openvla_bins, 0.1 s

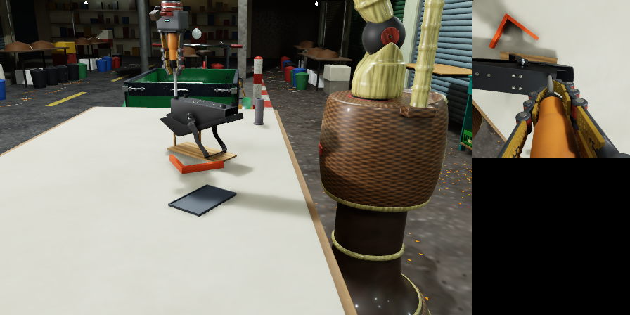R -198 -284 1254, 0 94 33, -89 -15 43, 25. Base. Camera 400, 1 -95 -31

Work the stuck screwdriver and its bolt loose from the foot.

128 128 128 128 128 128 13 128 128 128
